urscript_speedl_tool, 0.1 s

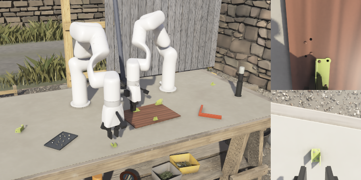R -101 692 1223, 0 100 0, -82 0 -57, 26. L -7 730 1606, 1 100 0, 51 0 -86, 1. Camera 765, 0 36 93, 100 -1 0

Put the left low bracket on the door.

speedl(in_tool([-0.002, 0.001, 0.049, 0.00, 0.00, 0.00]), a=5) # right
rq_move(181) # right
speedl(in_tool([0.000, 0.000, 0.000, 0.00, 0.00, 0.00]), a=5) # left
rq_move(209) # left
